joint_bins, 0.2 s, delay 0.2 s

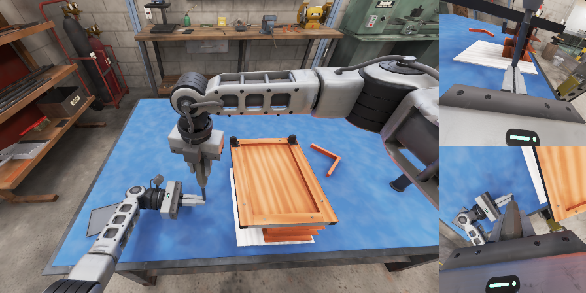R joints 90 6 -95 91 -91 85 -83, 397 49 1006, 0 0 -100, -21 -98 0, 29. L joints 12 8 -4 61 93 -89 73, 400 58 832, 0 -100 -9, -100 0 0, 2. Torso joints 488. Base. Head 0 45. Camera 122 0 1364, 71 0 -71, 0 -100 0

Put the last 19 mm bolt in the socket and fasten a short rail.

128 128 128 128 128 128 128 0 128 128 128 128 128 128 128 27 128 128 128 128 128 128
